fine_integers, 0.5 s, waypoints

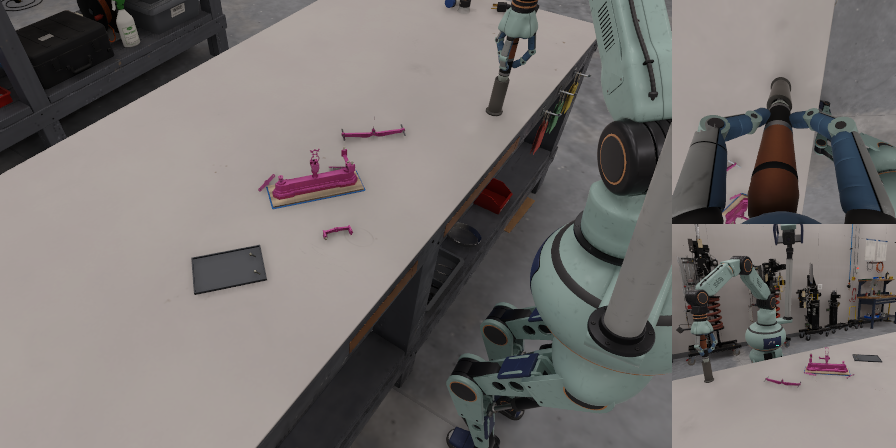R 364 -468 153, 0 -2 -100, -87 50 -1, 22, tips 0 -26 145, 14 7 142, -14 7 142. Base. Camera -13 787 836, 42 -55 -73, -80 -60 -1
36384,-46751,15346,15622,-27115,299,2214,0,-2570,14528,1400,660,14210,-1447,693,14248,0,0,0

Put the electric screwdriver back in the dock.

36367,-46743,15084,15630,-27121,318,831,-100,476,12829,-494,-1043,12613,645,-1113,12550,1,4,0
